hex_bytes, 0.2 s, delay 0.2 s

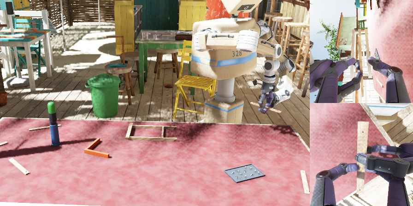R 586 675 1618, 0 100 0, 74 0 68, 12, tips 0 -15 129, 0 14 129. L 570 672 1642, -73 0 -68, 0 100 0, 28, tips 0 23 146, 0 -21 147. Base. Camera 828, 0 37 93, 100 0 0

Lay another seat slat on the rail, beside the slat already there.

800800800800800800FFF800800800800800800800800800800800800DFB8007ED7F380083E7E6800800800
